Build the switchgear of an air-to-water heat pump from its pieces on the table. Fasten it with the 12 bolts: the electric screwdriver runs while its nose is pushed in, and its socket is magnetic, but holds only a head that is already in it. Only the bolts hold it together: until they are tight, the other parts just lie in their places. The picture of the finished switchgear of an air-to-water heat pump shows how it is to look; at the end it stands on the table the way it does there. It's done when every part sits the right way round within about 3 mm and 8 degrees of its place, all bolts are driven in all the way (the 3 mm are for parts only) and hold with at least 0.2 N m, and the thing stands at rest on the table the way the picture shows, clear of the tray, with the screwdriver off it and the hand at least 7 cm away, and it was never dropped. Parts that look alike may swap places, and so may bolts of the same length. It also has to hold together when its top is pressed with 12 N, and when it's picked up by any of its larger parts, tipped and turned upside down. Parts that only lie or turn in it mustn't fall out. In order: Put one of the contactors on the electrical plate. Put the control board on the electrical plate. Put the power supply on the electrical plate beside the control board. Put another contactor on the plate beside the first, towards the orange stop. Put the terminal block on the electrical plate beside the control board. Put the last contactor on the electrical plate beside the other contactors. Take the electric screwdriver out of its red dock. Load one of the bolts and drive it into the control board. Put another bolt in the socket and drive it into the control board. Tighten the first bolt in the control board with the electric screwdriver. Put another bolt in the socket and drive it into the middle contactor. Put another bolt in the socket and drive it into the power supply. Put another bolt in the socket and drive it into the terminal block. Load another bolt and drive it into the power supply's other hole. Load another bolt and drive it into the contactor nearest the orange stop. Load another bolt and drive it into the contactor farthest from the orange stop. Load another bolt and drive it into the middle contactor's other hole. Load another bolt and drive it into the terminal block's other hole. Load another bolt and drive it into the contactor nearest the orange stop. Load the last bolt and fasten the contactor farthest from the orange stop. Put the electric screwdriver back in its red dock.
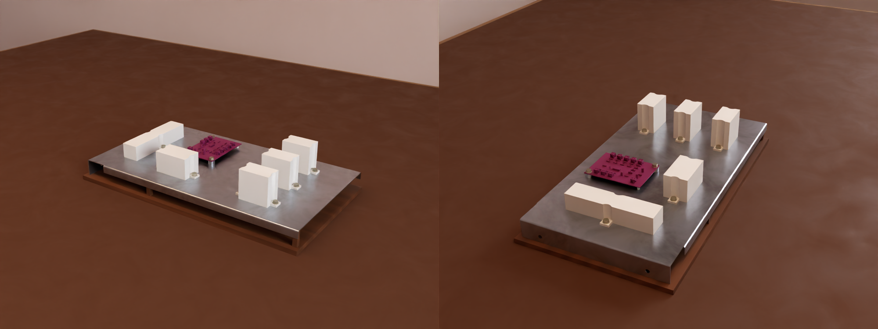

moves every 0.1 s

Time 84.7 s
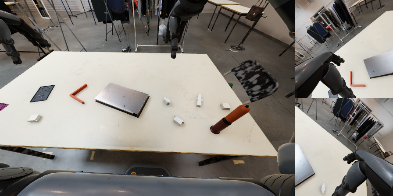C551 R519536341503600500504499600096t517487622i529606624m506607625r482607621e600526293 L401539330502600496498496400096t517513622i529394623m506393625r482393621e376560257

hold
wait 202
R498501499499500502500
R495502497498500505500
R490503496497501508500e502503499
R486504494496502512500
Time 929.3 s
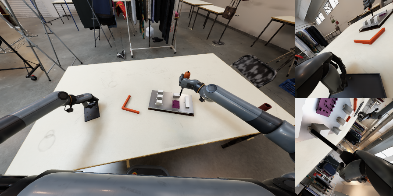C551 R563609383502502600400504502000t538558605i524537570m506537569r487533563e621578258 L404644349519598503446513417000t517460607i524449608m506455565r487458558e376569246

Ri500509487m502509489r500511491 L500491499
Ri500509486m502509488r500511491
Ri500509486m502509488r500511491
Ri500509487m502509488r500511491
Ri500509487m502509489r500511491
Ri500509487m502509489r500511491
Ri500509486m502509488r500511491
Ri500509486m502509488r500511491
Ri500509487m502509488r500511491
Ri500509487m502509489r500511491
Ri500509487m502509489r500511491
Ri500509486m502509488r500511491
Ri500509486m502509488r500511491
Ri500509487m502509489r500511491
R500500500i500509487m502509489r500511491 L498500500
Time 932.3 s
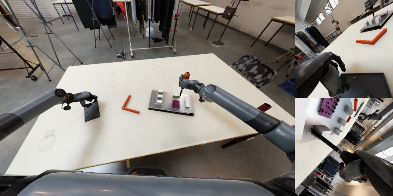C551 R563611384502503600400504502000t538558605i524537570m506536569r487533563e620579259 L402642351519598503446513417004t517468608i525440609m506456575r487460567e376569248

R500504500i500509487m502509489r500511491
Ri500509487m502509489r500511491
Ri500509487m502509489r500511491
Ri500509487m502509489r500511491
R500504500i500509487m502509489r500511491
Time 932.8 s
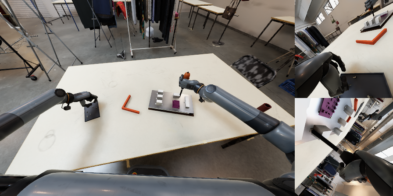C551 R563611384502503600400503502000t538558605i524537570m506536569r487533563e620580259 L402642351519598503446513417004t517468608i525440609m506456575r487460567e376569248

Ri500509487m502509489r500511491
R499504500i500509487m502509489r500511491
Ri500509487m502509489r500511491
Ri500509487m502509489r500511491
Ri500509487m502509489r500511491
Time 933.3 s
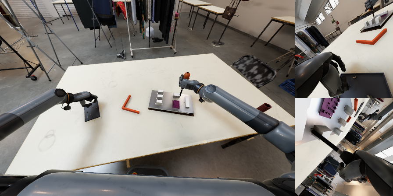C551 R563612384502503600400503502000t538558605i524537570m506537569r487533563e620580259 L402642351519598503446513417004t517468608i525440609m506456575r487460567e376569248

Ri500509487m502509489r500511491
R499504500i500509487m502509489r500511491
Ri500509487m502509489r500511491
R500505500i500509487m502509489r500511491
Ri500509487m502509489r500511491
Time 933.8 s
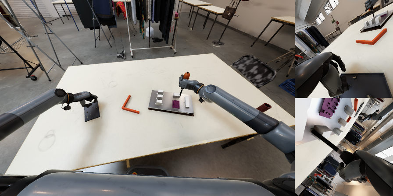C551 R563612384502503600400503502000t538558605i524537570m506537569r487533563e620581259 L402642351519598503446513417004t517468608i525440609m506456575r487460567e376569248

Ri500509487m502509489r500511491
R499504500i500509487m502509489r500511491
Ri500509487m502509489r500511491
R500504499i500509487m502509488r500511491
Ri500509487m502509488r500511491
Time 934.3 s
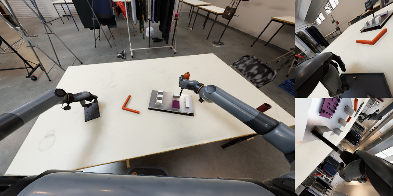C551 R564612384502503600400503502000t538558605i524537570m506537569r487533563e620581258 L402642351519598503446513417004t517468608i525440609m506456575r487460567e376569248

Ri500509487m502509489r500511491
R499504500i500509487m502509489r500511491
Ri500509487m502509489r500511491
Ri500509486m502509488r500511491
Ri500509486m502509488r500511491
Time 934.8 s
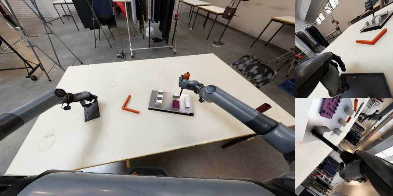C551 R563612384502503600400503502000t538558605i524537570m506537569r487533564e619581258 L402642351519598503446513417004t517468608i525440609m506456575r487460567e376569248

Ri500509486m502509488r500511491
Ri500509486m502509488r500511491
Ri500509486m502509488r500511491
Ri500509486m502509488r500511491
Ri500509486m502509488r500511490
Ri500509486m502509488r500511490
Ri500509486m502509488r500511491
Ri500509486m502509488r500511491
Ri500509486m502509488r500511491
Ri500509486m502509488r500511491
Ri500509486m502509488r500511491
Ri500509486m502509488r500511491
Ri500509486m502509488r500511491
Ri500509486m502509488r500511491
Ri500509486m502509488r500511491
Ri500509486m502509488r500511491
Ri500509486m502509488r500511491
